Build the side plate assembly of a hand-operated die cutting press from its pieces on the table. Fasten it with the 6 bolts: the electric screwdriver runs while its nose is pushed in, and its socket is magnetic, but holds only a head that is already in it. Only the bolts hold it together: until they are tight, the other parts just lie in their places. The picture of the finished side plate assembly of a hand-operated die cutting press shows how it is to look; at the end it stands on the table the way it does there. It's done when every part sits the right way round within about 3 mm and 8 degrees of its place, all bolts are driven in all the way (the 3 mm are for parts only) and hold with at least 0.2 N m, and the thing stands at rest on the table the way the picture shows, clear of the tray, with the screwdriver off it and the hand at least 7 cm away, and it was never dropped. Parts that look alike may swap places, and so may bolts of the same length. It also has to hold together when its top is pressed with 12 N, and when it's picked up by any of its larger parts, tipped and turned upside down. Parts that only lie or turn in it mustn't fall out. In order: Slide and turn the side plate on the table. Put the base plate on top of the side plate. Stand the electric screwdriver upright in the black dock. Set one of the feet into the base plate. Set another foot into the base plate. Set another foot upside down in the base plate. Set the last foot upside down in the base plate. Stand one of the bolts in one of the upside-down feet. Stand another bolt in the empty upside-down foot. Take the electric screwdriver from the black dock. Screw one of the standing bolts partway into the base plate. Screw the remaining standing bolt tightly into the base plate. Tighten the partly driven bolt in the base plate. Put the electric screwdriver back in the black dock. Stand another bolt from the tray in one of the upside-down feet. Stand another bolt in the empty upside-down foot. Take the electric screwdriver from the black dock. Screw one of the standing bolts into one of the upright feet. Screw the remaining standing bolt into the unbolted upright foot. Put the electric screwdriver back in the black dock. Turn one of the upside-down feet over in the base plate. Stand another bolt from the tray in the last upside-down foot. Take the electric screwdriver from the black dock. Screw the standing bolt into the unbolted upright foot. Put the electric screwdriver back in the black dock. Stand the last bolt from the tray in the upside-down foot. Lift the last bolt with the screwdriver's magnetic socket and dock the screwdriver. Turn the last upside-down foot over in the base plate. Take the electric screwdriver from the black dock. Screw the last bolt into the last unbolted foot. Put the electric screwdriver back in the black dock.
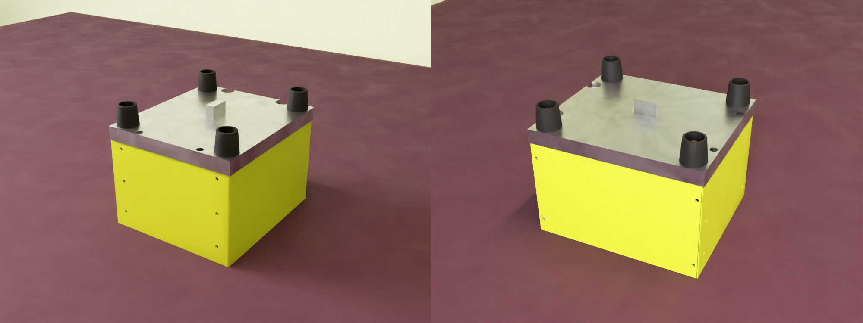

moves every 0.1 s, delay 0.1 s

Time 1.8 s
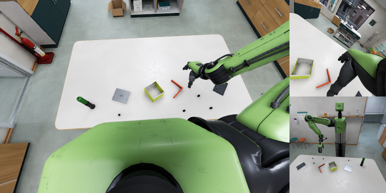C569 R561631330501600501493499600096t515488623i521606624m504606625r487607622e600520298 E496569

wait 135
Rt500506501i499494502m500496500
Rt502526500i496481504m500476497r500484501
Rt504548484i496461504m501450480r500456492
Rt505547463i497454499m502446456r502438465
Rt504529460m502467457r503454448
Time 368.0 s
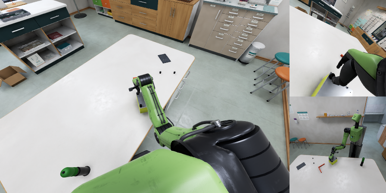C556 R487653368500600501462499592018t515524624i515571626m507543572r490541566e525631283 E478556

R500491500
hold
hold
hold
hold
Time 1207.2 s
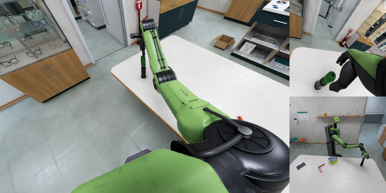C556 R498611417500600501488500599070t515504625i523589625m507589625r490540566e522589328 E478556

hold
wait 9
R500500500
R500503499500499499500
R500508499
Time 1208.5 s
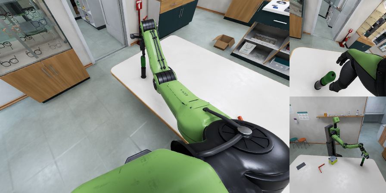C556 R498611417500600501488499599070t515504625i523589625m507589625r490540566e523590328 E478556

R500516498501498499500
R501523498502498498500
R501530499
R501532501501499499500
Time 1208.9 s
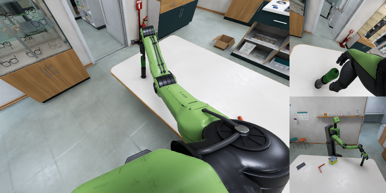C556 R498619417502600502485498599070t515504625i523589625m507589625r490540566e523594326 E478556

R501530501
R500525501
R500519501
R500515500
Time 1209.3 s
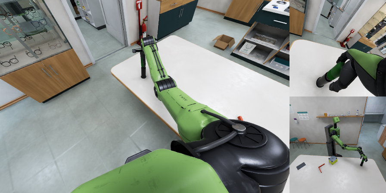C556 R498631417503600503484498599070t515504625i523589625m507589625r490540566e524598324 E478556

R499511499
R498508499
R498505500500499500500
R499503500
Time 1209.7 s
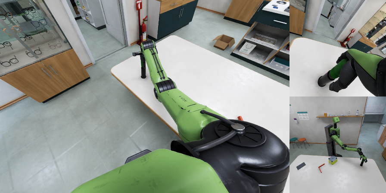C556 R498636417503600503484498599070t515504625i523589625m507589625r490540566e524599323 E478556

hold
R500501500
hold
hold
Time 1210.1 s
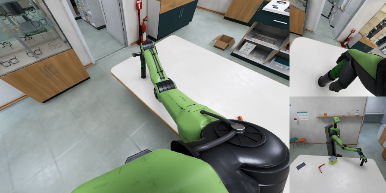C556 R498636417503600503483498599070t515504625i523589625m507589625r490540566e524599323 E478556

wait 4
R500501500
R500503499
R500503499
R500503500
R500503500
